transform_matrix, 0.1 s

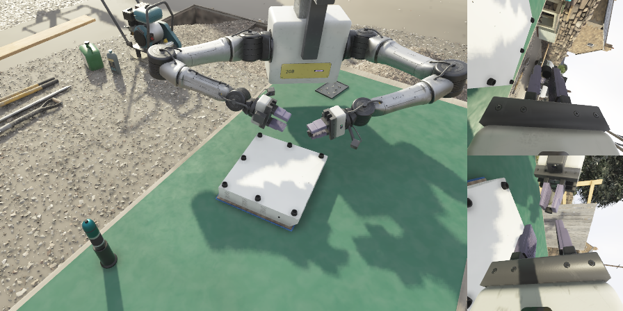R 463 -150 206, 47 86 -22, 7 21 97, 36. L 504 -61 197, 26 -94 -22, 8 -21 97, 17. Base. Camera 1295 -343 878, -71 2 -70, 4 100 -1
right matrix: -0.881 0.066 0.469 0.463 0.471 0.213 0.856 -0.150 -0.043 0.975 -0.218 0.206; gripper: 0.036
left matrix: 0.962 0.084 0.259 0.504 0.271 -0.206 -0.940 -0.061 -0.025 0.975 -0.221 0.197; gripper: 0.017
base: 0.000 0.000 0.000

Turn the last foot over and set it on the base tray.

right matrix: -0.898 0.067 0.436 0.462 0.439 0.233 0.868 -0.150 -0.043 0.970 -0.239 0.205; gripper: 0.039
left matrix: 0.955 0.096 0.281 0.505 0.296 -0.222 -0.929 -0.061 -0.027 0.970 -0.241 0.196; gripper: 0.000
